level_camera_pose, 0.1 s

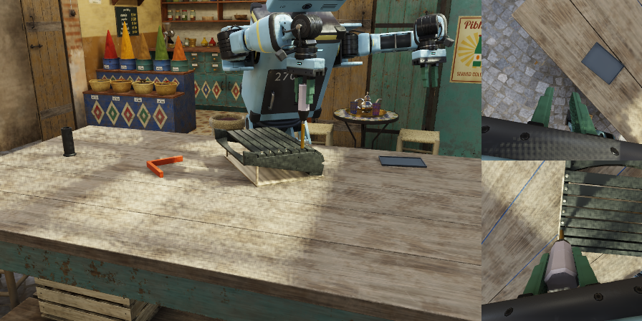R 188 240 1297, 0 100 -1, -62 1 79, 34. L 691 243 1594, 7 96 -25, -97 0 -26, 26. Base. Camera 498, 0 32 95, 100 1 0
R547560574500600499438501579034 L673561648507596475403500474026 B500500500

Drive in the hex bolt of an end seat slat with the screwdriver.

R547561574500600500438500579000
